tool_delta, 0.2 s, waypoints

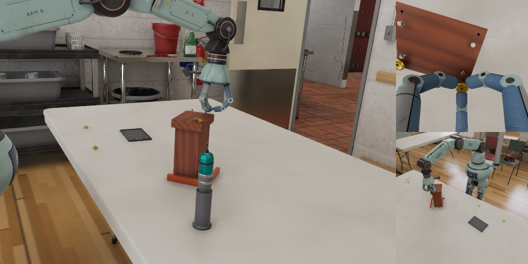R 58 288 1164, -5 100 -8, 55 9 83, 15, tips 0 -15 132, 14 7 132, -14 7 132. Base. Camera 494, 2 29 96, 100 -6 0

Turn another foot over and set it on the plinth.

R501503507500500500485t500503498i495498498m503498498 B500500500
